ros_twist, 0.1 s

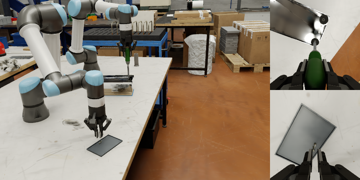R 538 -619 63, -3 -1 -100, -99 -15 3, 10. L 529 -35 291, 1 -1 -100, 87 50 0, 30. Camera 982 -1584 703, -24 89 -38, 97 24 -4

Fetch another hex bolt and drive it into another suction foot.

right_twist: {linear: {x: -0.003, y: -0.030, z: -0.075}, angular: {x: 0.04, y: -0.05, z: 0.20}}
right_gripper: {position: 0.010}
left_twist: {linear: {x: 0.000, y: 0.000, z: 0.000}, angular: {x: 0.00, y: 0.00, z: 0.00}}
left_gripper: {position: 0.000}
